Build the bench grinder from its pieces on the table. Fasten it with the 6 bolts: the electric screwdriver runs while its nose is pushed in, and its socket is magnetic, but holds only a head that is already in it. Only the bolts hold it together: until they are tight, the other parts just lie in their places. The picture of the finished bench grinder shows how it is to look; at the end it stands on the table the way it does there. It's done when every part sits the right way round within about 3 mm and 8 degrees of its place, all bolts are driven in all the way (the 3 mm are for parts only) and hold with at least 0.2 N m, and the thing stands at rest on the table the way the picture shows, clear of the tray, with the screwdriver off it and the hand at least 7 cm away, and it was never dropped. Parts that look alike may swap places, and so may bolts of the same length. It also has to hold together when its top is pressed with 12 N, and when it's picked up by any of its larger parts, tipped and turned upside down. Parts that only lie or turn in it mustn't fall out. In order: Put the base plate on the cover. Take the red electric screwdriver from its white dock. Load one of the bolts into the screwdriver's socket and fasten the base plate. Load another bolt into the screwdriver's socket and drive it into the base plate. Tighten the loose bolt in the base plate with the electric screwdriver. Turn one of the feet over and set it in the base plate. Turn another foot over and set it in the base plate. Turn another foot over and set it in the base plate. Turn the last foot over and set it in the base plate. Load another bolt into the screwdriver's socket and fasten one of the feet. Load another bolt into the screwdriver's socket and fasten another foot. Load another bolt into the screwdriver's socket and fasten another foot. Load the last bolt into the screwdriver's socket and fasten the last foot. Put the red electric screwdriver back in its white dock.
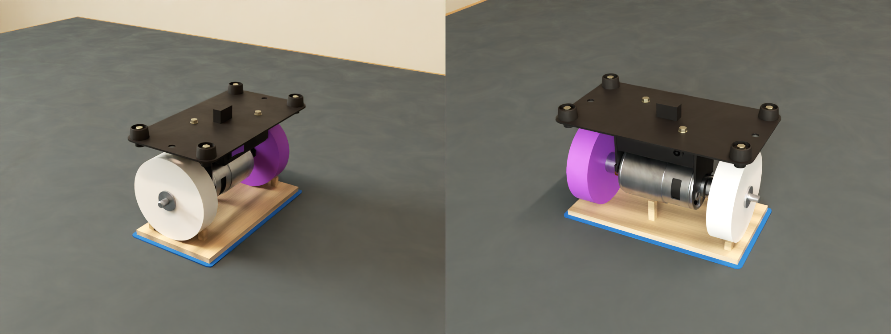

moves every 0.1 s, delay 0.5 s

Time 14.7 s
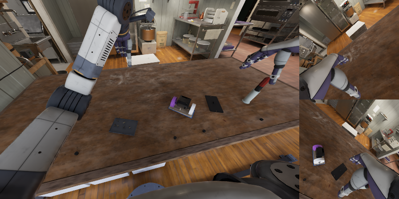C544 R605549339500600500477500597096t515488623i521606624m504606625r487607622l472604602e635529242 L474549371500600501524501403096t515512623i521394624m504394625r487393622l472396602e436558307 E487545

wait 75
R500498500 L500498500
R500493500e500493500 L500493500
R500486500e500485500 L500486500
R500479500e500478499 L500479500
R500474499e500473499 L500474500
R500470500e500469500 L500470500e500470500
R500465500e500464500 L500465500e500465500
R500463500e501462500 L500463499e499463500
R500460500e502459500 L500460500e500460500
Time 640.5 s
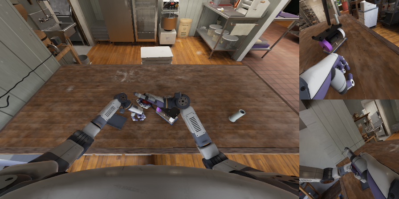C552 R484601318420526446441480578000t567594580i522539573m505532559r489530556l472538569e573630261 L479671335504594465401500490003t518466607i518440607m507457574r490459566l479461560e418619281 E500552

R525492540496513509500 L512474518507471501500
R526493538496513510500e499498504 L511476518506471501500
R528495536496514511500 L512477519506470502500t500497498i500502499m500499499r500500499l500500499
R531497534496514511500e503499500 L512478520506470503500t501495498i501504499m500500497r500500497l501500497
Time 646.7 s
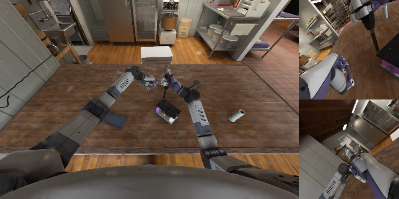C552 R512595364402482490492484598000t567594580i522539573m505532559r489530556l472538568e572628266 L504640391515599500415513449002t518466606i518440608m507457574r490459566l479461559e439596309 E500552

hold
hold
hold
hold
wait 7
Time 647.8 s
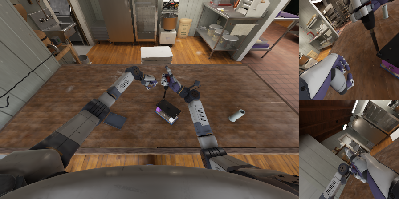C552 R512595364402482490492484598000t567594580i522539573m505532559r489530556l472538568e572628266 L504640391515599500415513449002t518466606i518440608m507457574r490459566l479461559e439596309 E500552

hold
hold
hold
hold
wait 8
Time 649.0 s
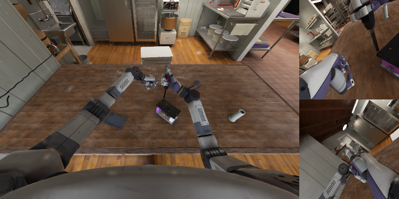C552 R512595364402482490492484598000t567594580i522539573m505532559r489530556l472538568e572628266 L504640391515599500415513449002t518466606i518440608m507457574r490459566l479461559e439596309 E500552

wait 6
R500501500
R500503500
R500504500e502500499
R500505499e506499499
R500504499e508498499
R500503500e508498500
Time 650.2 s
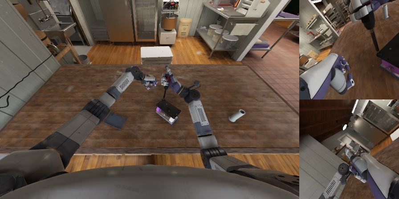C552 R512595364402482490492484598000t567594580i522539573m505532559r489530556l472538568e572628266 L504640391515599500415513449002t518466606i518440608m507457574r490459566l479461559e439596309 E500552

R500502500
R500502501
R500502500
R500502500
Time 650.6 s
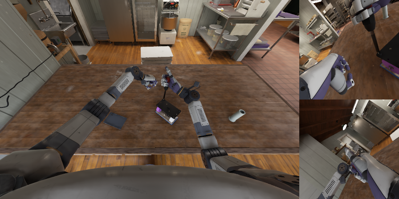C552 R513597364402482490492484598000t567594580i522539573m505532559r489530556l472538568e573628266 L504640391515599500415513449002t518466606i518440608m507457574r490459566l479461559e439596309 E500552

hold
R500501500
R500501500
hold
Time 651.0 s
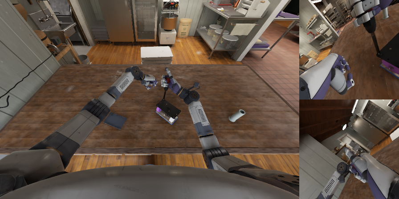C552 R512598364402482490492484598000t567595580i522539573m505532559r489530556l472538568e574628266 L504640391515599500415513449002t518466606i518440608m507457574r490459566l479461559e439596309 E500552

hold
hold
hold
hold
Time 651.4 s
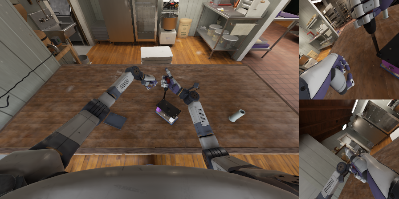C552 R513599364402482490492484598000t567594580i522539573m505532559r489530556l472538568e574628266 L504640391515599500415513449002t518466606i518440608m507457574r490459566l479461559e439596309 E500552

hold
hold
R500500500
R500501500
hold
R500501500
R500502499
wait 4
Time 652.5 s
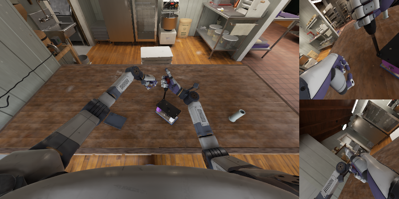C552 R513599364402482490492484598000t567594580i522539573m505532559r489530556l472538568e574628266 L504640391515599500415513449002t518466606i518440608m507457574r490459566l479461559e439596309 E500552

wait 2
Re493502498
hold
Ri500500497
R500501500
